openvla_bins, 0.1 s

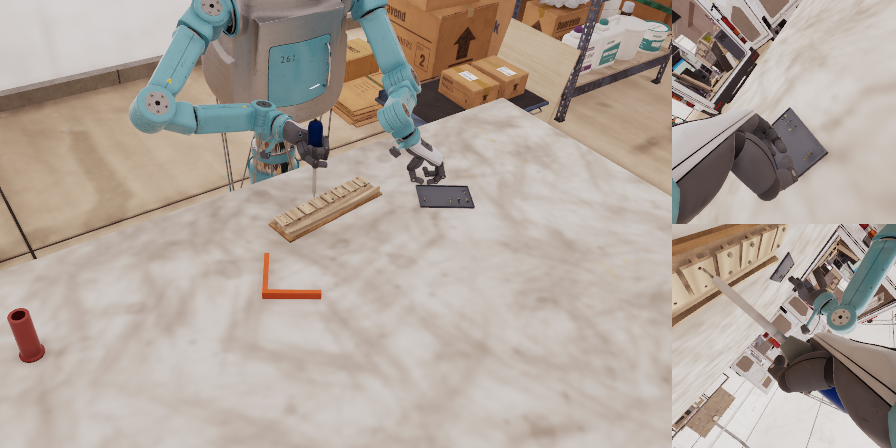R -38 -150 1555, 27 65 -71, 96 -13 25, 0, tips 37 63 103, 19 34 73, 5 33 72. L 238 -107 1741, -7 77 64, -100 -3 -7, 0, tips 18 -36 107, 18 -58 108, 7 -43 75. Base. Camera 1060, 6 -77 -64

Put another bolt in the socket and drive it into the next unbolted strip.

128 128 128 128 128 128 0 128 128 128 128 128 128 128 128 128 128 128 128 128 128 128 0 128 128 128 128 128 128 128 128 128 128 128 128
